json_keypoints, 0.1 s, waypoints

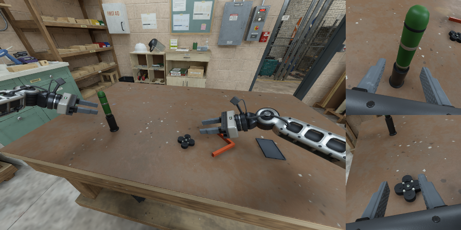R 505 -96 124, 24 87 -43, 96 -27 0, 50. L 569 414 152, 47 -73 -50, -84 -54 0, 60. Base. Camera 128 7 441, 82 6 -57, 8 -100 0
{"right": {"points": [475.9, -200.7, 174.9, 471.7, -86.8, 123.6, 538.7, -105.6, 123.8]}, "left": {"points": [512.5, 501.4, 212.5, 535.0, 392.8, 151.8, 602.0, 435.6, 152.2]}, "base": [0.0, 0.0, 0.000]}

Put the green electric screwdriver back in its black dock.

{"right": {"points": [474.8, -200.2, 173.7, 470.9, -86.3, 122.6, 537.9, -105.1, 122.9]}, "left": {"points": [510.7, 504.4, 215.1, 533.0, 395.7, 154.7, 600.0, 438.6, 154.6]}}
